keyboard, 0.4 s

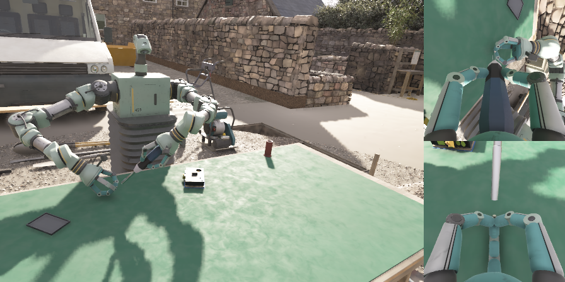R -348 611 992, 80 60 7, -19 36 -91, 0, tips 0 -8 131, 7 4 131, -7 4 131. L -223 480 1004, -71 71 -4, -58 -61 -53, 26, tips 0 22 144, 18 -10 144, -18 -11 144. Base. Camera 650, 2 35 94, 100 -7 0

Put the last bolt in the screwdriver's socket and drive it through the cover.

L> a11 f8 s1 j1 x15
